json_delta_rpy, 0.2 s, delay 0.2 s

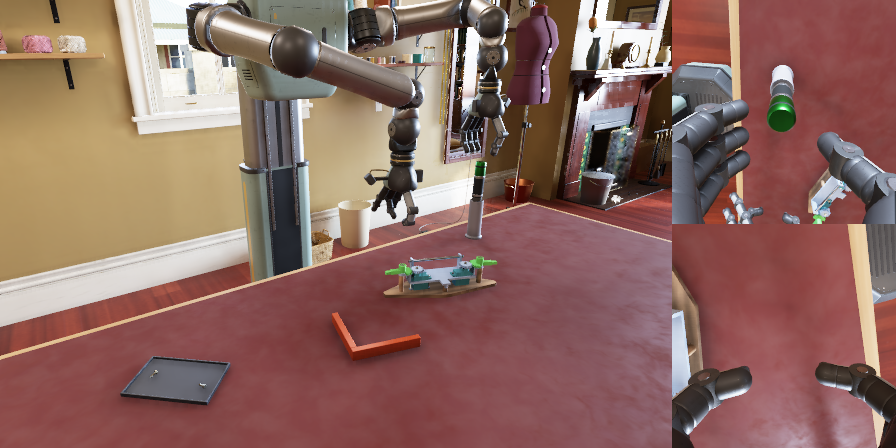R 461 75 871, 2 -4 -100, -98 21 -3, 44, tips 0 -32 129, 23 102 129, 0 30 130, -23 97 134. L 464 369 1025, 0 0 -100, 100 0 0, 54, tips 0 36 145, 23 -36 147, 0 -36 147, -23 -35 147. Base. Camera 1253 -618 1256, -79 50 -35, 54 84 -2

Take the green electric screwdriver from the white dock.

{"left": {"position": {"x": 1.2, "y": 0.8, "z": -15.4}, "rotation": {"roll": -0.6, "pitch": 0.1, "yaw": 0.0}, "grip": 0.40, "thumb": {"thumb_x": 0.0, "thumb_y": -3.7, "thumb_z": 0.0}, "index": {"index_x": 0.0, "index_y": 1.7, "index_z": 0.1}, "middle": {"middle_x": 0.0, "middle_y": 1.7, "middle_z": 0.0}, "ring": {"ring_x": 0.0, "ring_y": 1.8, "ring_z": 0.1}}}
